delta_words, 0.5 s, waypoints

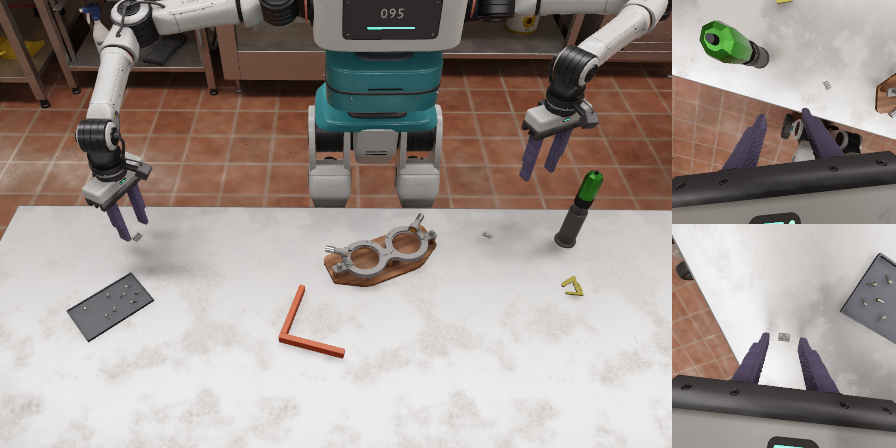R -450 946 842, 1 100 0, -47 0 -88, 46. L 446 836 916, 0 100 0, -91 0 -42, 57. Base. Camera 984, 0 74 67, 100 0 0

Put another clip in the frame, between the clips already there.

R down 25 tipaway 0 L right 0 tipaway 0 B500500500
